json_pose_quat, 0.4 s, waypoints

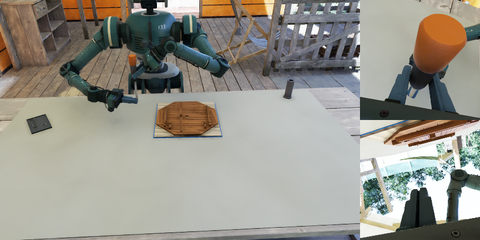R 428 -79 129, 17 98 -11, -98 18 0, 2. L 431 -68 269, 13 -78 -61, -99 -17 1, 29. Base. Camera 1610 95 793, -83 3 -55, 5 100 -1
{"right": {"position": [0.428, -0.079, 0.129], "rotation": [0.513, -0.478, 0.570, 0.429], "gripper": 0.002}, "left": {"position": [0.431, -0.068, 0.269], "rotation": [0.289, 0.685, -0.578, 0.336], "gripper": 0.029}, "base": [0.000, 0.000, 0.000]}

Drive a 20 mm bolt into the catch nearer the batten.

{"right": {"position": [0.428, -0.078, 0.135], "rotation": [0.515, -0.477, 0.568, 0.430], "gripper": 0.003}, "left": {"position": [0.431, -0.068, 0.268], "rotation": [0.288, 0.686, -0.578, 0.336], "gripper": 0.000}}
